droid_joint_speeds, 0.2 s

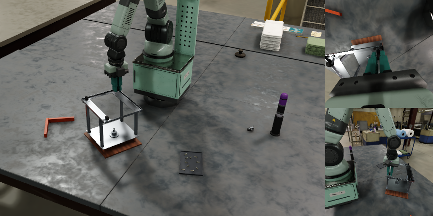R joints -5 22 -16 134 14 25 -82, 331 -88 207, 0 0 -100, -85 52 0, 11. Camera 1627 648 1026, -79 -31 -53, -39 92 4

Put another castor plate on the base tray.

[0.01, 0.02, 0.01, 0.00, 0.01, -0.02, -0.01, 1.00]
